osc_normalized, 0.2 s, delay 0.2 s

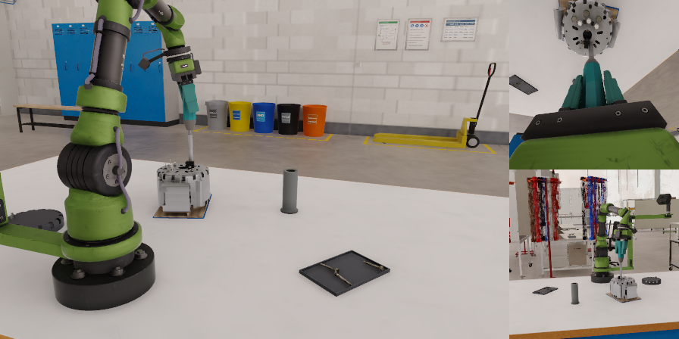R 425 48 271, 13 -17 -98, 77 63 0, 36. Camera -504 -452 383, 91 31 -26, 33 -94 1

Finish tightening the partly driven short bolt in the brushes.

[0.002, 0.000, -0.009, 0.000, 0.000, 0.000, 0.45]
